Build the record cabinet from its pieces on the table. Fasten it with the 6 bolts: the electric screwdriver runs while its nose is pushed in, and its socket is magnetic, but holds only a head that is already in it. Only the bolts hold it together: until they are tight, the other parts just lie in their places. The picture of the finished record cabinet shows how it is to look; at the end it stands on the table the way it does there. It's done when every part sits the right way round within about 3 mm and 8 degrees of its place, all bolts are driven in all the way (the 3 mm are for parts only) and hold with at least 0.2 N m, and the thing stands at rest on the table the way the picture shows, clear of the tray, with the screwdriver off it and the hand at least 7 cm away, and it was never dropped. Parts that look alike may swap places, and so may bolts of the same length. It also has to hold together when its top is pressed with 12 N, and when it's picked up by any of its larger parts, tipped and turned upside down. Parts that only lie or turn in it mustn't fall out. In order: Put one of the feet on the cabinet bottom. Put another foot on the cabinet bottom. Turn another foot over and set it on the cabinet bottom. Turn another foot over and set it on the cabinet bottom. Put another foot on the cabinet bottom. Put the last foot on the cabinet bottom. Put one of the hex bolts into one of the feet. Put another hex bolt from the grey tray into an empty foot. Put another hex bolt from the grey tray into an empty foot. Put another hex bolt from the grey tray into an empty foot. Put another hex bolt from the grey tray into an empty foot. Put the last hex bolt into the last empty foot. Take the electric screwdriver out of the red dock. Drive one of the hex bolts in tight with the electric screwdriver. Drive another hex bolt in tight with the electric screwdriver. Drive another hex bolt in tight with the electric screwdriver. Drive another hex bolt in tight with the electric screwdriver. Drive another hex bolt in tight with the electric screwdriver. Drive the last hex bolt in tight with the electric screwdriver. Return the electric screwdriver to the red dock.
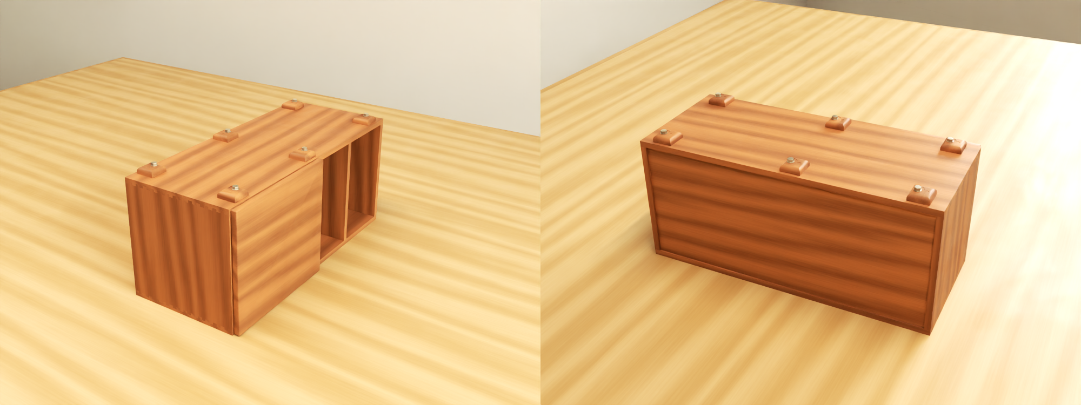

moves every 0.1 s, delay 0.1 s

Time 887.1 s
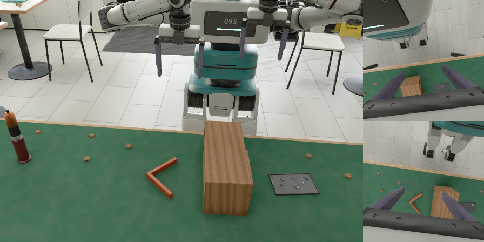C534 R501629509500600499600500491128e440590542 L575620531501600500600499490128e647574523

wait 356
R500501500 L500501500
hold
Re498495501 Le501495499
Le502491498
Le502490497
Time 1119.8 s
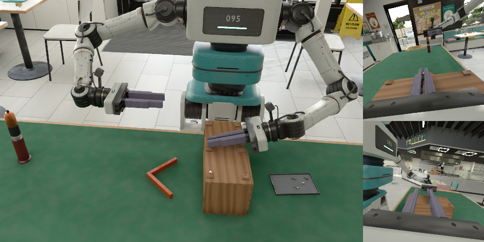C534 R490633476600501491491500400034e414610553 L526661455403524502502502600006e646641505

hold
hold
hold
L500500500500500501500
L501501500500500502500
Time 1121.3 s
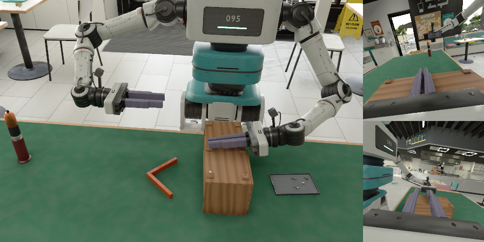C534 R490633476600501491491500400034e414610553 L526662455401516502502502600006e644645509

hold
hold
hold
hold
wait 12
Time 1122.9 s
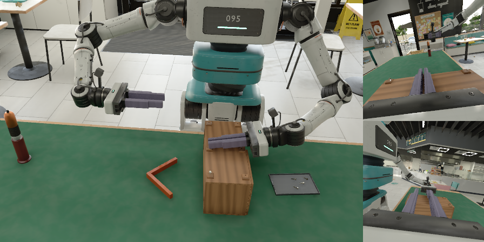C534 R490633476600501491491500400034e414610553 L526662455401516502502502600006e644645509

hold
hold
hold
hold
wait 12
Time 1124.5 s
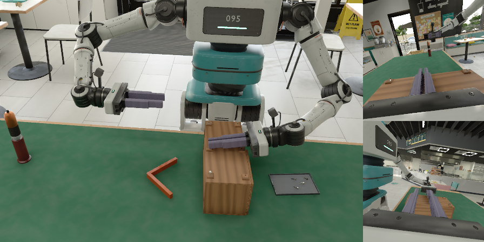C534 R490633476600501491491500400034e414610553 L526662455401516502502502600006e644645509

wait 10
L500500500500500500515
L500500500500500500509
hold
hold
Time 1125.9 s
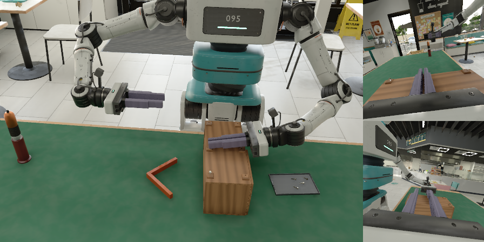C534 R490633476600501491491500400034e414610553 L526662455401516502502502600006e644645509

hold
hold
L500498499
L501494499
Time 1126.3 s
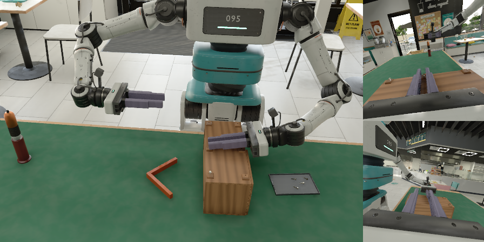C534 R490633476600501491491500400034e414610553 L526662455401516502502502600015e644645509

L504489500501500500500
L509483500506499497500
L515481499512498494515
L524485499519496491500
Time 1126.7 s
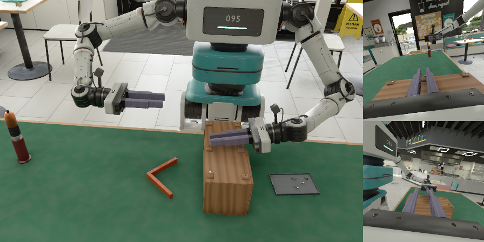C534 R489633476600501491491500400034e414610553 L528657455402518502501498600015e647642508

L532491499526493487500
L537497498530490485500
L538503497532488484500
L538506497532486484500
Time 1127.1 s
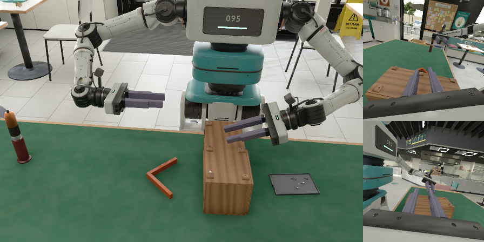C534 R490633476600501491491500400034e414610553 L541653455406535501487464592030e660627505

L538508497531484484500
L538510498530482484500
L538511497529481483500
L538513497528479483500
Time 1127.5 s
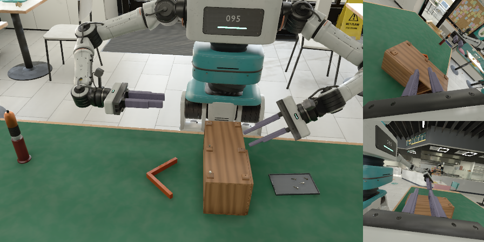C534 R490633476600501491491500400034e414610553 L558656454417555500456433560030e668614505

L538515497526477483500
L538516497525475483500
L538516497523473483500e505484500
L537517497521472483500
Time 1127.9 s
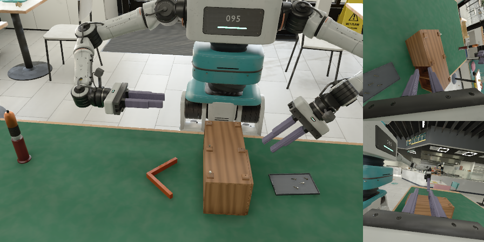C534 R490633476600501491491500400034e414610553 L575662453433574501426433511030e671606506

L537519497519471484500
L536521497518470484500
L535522497516469483500
L533524498513468483500
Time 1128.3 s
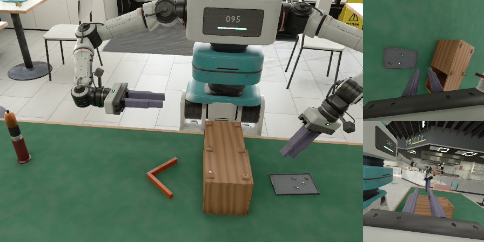C534 R490633476600501491491500400034e414610553 L591669452453588500420457459030e672602506

L531525498511467483500
L529527498509466484500
L526529498507466484500
L520527499506468484500
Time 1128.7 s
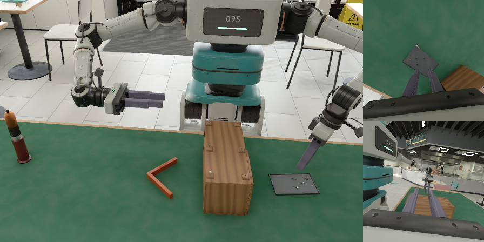C534 R489633476600501491491500400034e414610553 L604680451476597499444485418030e671602504

L513523499503471486500
L508518500501478490500
L504514501500486493500
L502510500500493496500
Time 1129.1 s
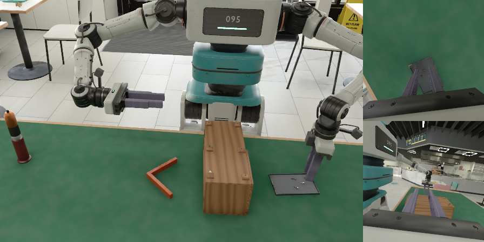C534 R489633476600501491491500400034e414610553 L610691451497600499481498402030e666606500

L500507500
Le499498499
L500501500
hold
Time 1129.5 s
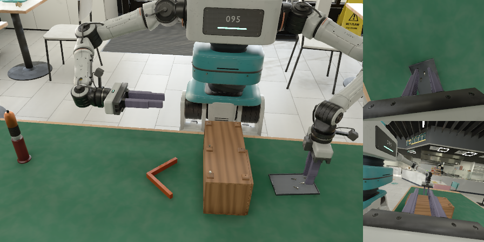C534 R490633476600501491491500400034e414610553 L610694451500600499488499401030e665607498

hold
hold
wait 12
L500502500500499500480
L499505500500497500500
